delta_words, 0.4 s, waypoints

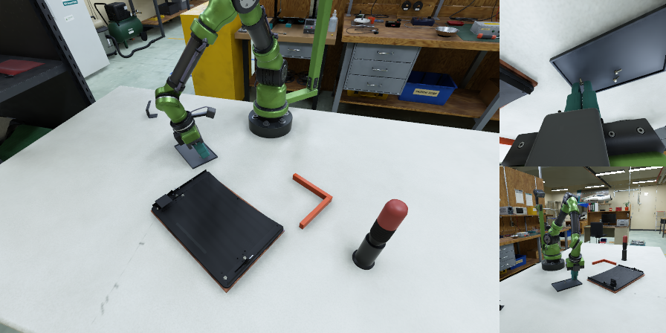R -165 514 614, 28 95 11, -38 0 93, 6. Camera 542, -2 69 73, 100 2 0

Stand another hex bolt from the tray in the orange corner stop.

R right 9 up 17 near 4 tipnear 1 cw 1 tipright 1 close 1
